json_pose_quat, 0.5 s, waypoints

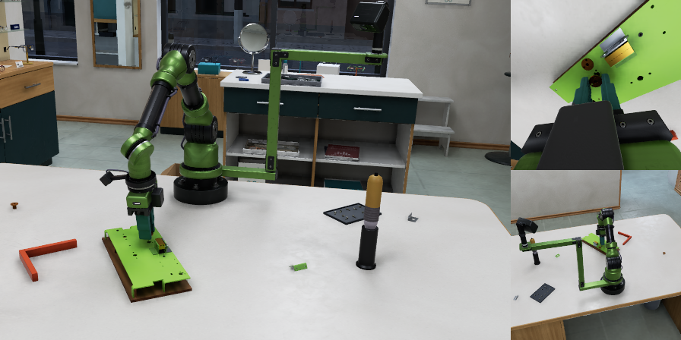R 421 -40 61, -19 1 -98, 98 4 -19, 20. Camera 1586 345 612, -95 -10 -31, -12 99 4
{"arm": {"position": [0.421, -0.040, 0.061], "rotation": [0.074, -0.690, -0.717, 0.062], "gripper": 0.020}}

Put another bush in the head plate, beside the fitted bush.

{"arm": {"position": [0.420, -0.040, 0.057], "rotation": [0.075, -0.691, -0.716, 0.062], "gripper": 0.000}}
